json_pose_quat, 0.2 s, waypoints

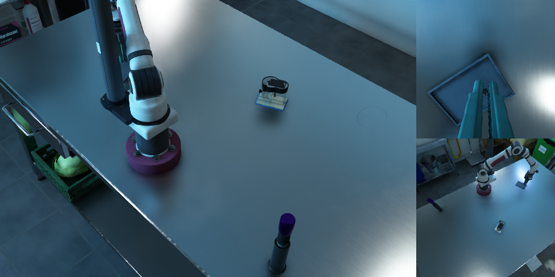R 202 420 38, 1 0 -100, 97 -25 1, 6. Camera -563 -808 1102, 48 49 -73, 72 -70 1
{"arm": {"position": [0.202, 0.420, 0.038], "rotation": [0.003, 0.789, 0.614, 0.001], "gripper": 0.006}}

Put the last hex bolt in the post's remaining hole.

{"arm": {"position": [0.216, 0.392, 0.055], "rotation": [0.037, 0.719, 0.694, -0.016], "gripper": 0.000}}
